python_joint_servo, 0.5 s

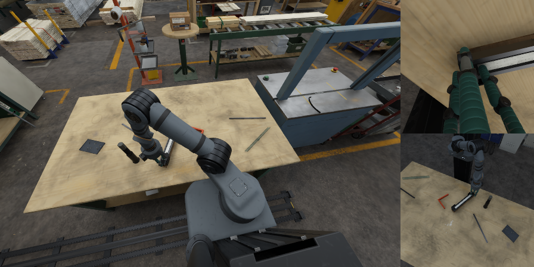R joints -26 -31 52 114 -7 16 -43, 388 347 58, 0 -1 -100, 99 15 0, 39. Torso joints 804. Base. Camera 10 156 867, 55 -10 -83, -18 -98 0
arm.servo_j([-0.460, -0.533, 0.907, 1.993, -0.120, 0.284, -0.758])
arm.gripper.move(0.039)
torso.move(0.804)
base.move(0.000, 0.000, 0.000)

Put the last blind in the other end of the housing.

arm.servo_j([-0.459, -0.534, 0.907, 1.995, -0.122, 0.282, -0.754])
arm.gripper.move(0.054)
